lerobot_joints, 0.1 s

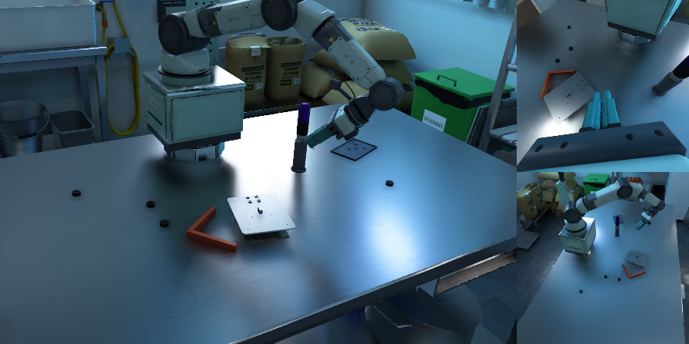R joints -23 64 7 62 -18 100 -11, 445 132 192, -53 -51 -68, -69 72 0, 6. Camera 1450 -645 749, -75 47 -46, 50 86 6
{"j1.pos": -22.5, "j2.pos": 64.3, "j3.pos": 7.2, "j4.pos": 62.4, "j5.pos": -17.9, "j6.pos": 100.3, "j7.pos": -10.9, "grip.pos": 6}

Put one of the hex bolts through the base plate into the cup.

{"j1.pos": -24.1, "j2.pos": 68.1, "j3.pos": 5.9, "j4.pos": 58.9, "j5.pos": -24.2, "j6.pos": 103.6, "j7.pos": -17.4, "grip.pos": 0}
